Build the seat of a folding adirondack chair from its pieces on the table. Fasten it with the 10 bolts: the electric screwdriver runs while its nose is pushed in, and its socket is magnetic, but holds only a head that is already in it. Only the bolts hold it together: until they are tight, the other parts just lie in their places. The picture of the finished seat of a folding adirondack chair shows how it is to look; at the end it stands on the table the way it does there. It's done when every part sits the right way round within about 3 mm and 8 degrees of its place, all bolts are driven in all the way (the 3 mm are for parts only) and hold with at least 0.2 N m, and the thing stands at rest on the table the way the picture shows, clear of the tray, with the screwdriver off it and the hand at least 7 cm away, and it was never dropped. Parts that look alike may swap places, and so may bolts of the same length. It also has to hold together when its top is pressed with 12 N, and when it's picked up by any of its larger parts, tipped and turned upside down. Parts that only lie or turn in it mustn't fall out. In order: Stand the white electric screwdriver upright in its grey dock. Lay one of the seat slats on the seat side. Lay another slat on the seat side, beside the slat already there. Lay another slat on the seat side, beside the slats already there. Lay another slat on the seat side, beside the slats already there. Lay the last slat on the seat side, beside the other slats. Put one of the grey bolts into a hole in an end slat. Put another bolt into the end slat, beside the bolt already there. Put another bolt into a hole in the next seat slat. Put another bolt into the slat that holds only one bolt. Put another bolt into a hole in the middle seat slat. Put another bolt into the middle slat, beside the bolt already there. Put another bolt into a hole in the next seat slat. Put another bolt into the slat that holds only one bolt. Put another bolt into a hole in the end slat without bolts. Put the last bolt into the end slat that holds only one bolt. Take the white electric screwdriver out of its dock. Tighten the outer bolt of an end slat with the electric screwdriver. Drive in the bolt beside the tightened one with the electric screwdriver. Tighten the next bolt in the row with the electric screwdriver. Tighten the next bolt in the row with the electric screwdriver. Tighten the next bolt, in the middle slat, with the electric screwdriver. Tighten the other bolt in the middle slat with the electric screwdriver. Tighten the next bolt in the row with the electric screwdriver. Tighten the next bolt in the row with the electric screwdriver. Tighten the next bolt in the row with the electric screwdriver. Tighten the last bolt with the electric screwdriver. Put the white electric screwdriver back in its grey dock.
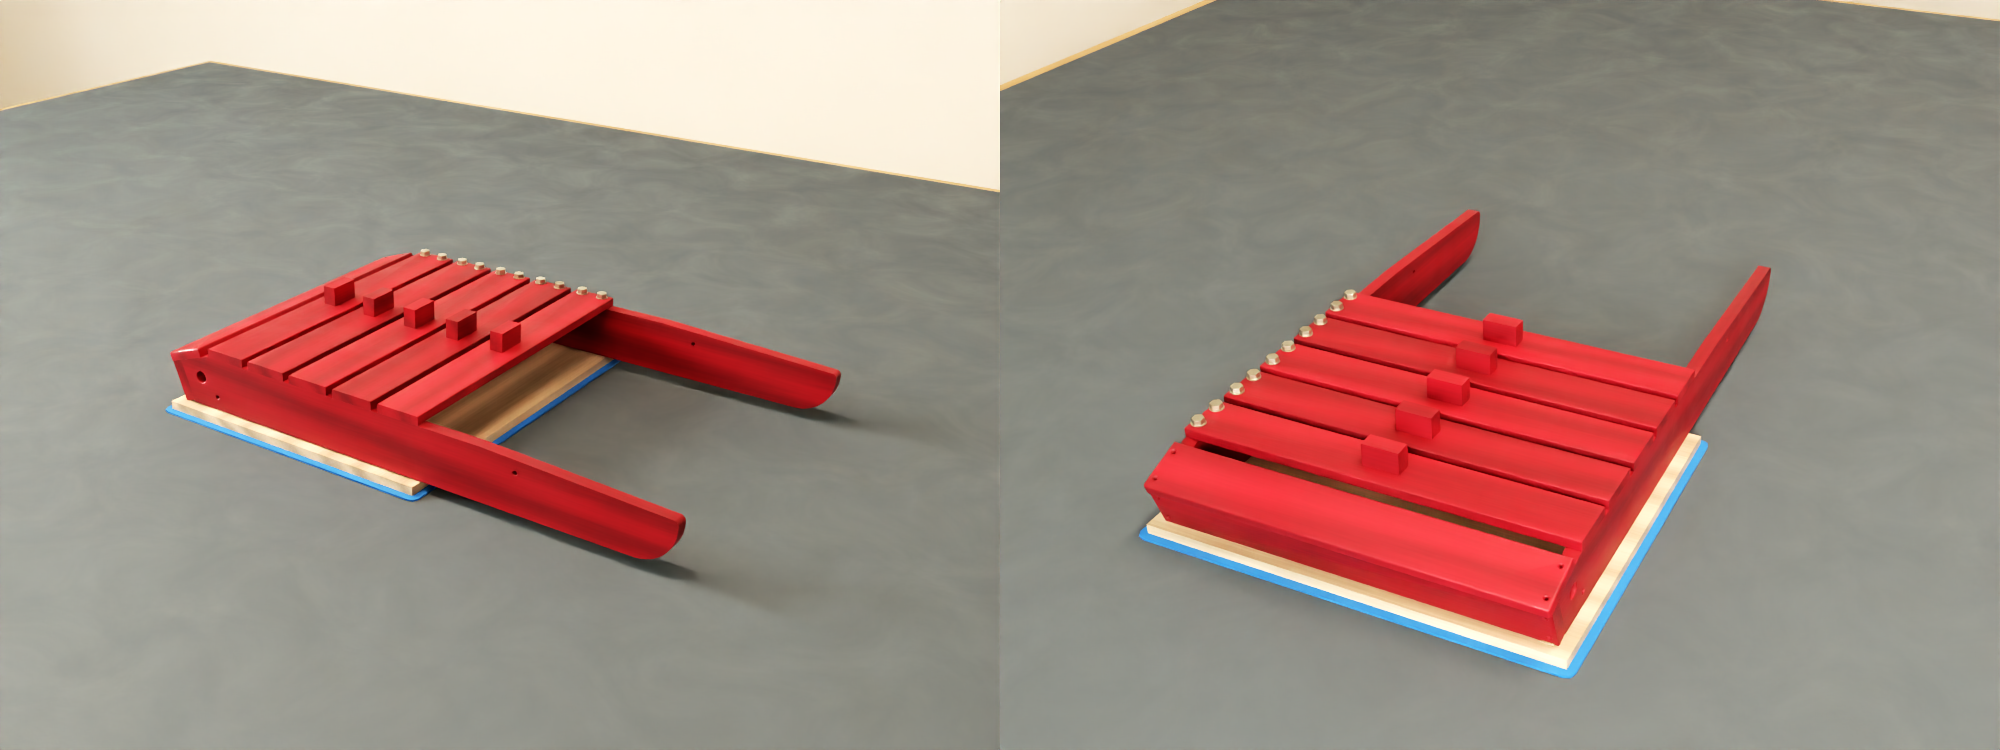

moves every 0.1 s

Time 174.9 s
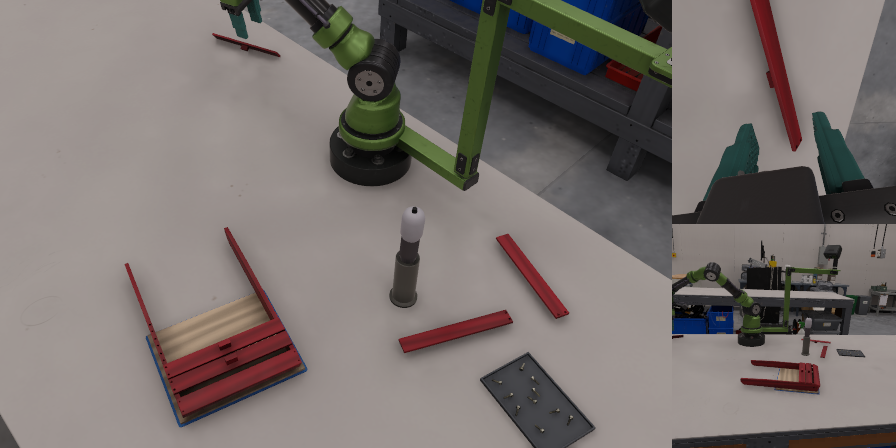C547 R447709608510598518551480584050e461622529

hold
R500500500500500500500
hold
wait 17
R500501500500500500489
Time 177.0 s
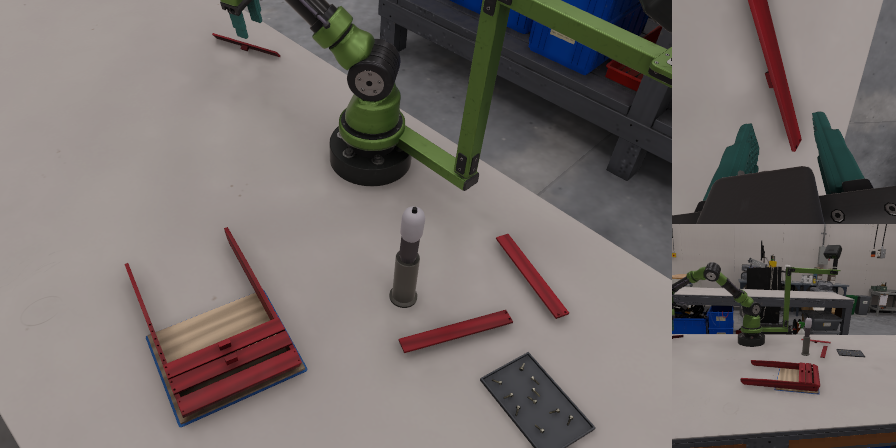C547 R447709608511598518551479584050e461622529

R501508500500499500500
R503516501500497500478e494507502
R504520502500496500500
R504520503500496500480e492511503
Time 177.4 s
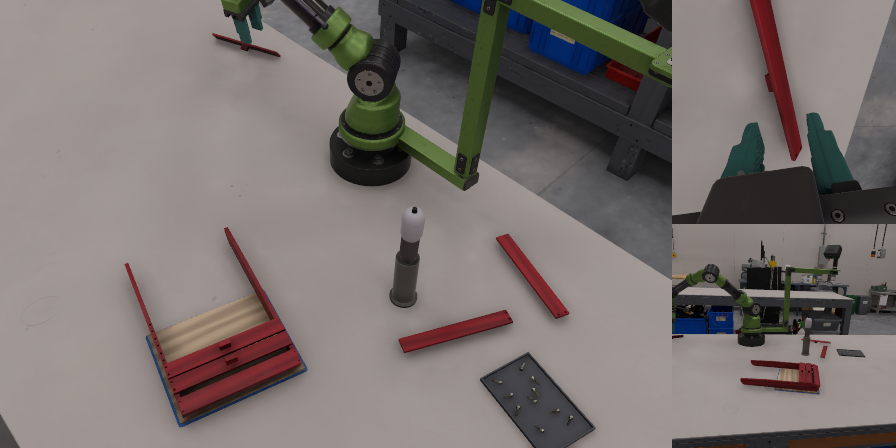C547 R448715608510598518548479585033e460624530

R504518503e490513502
R502516504500499500500e489514501
R501515504
R501514504500500500485e492512503
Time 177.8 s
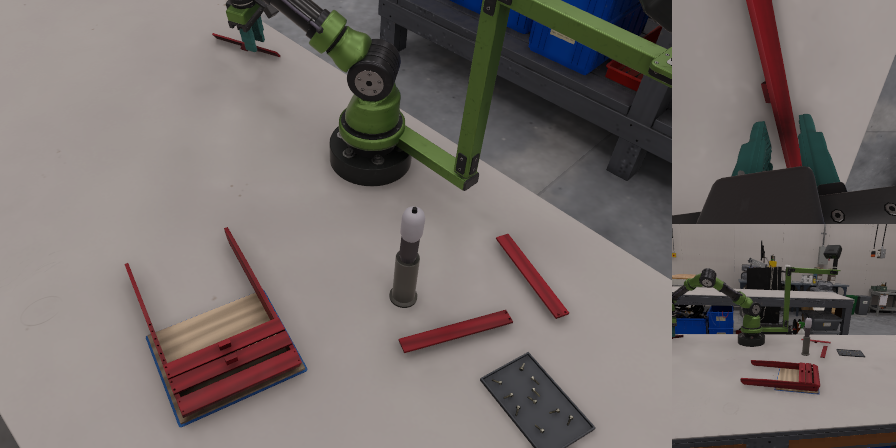C547 R449722610510598518546479586027e456630531

hold
R500501501
R500498500
R500499500500500500488
